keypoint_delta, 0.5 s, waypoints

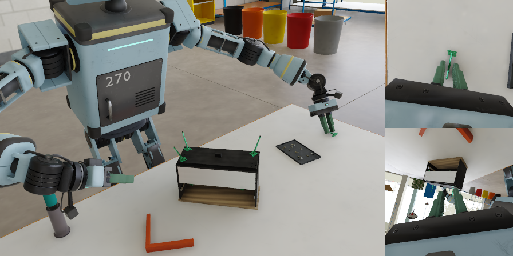R -211 512 684, 69 50 52, -72 42 55, 22. L 527 700 1196, 20 85 -49, -92 -1 -39, 18. Base. Camera 716, -3 48 88, 100 7 0

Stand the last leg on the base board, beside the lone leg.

R500500500 L500502500516500507484500493 B500500500
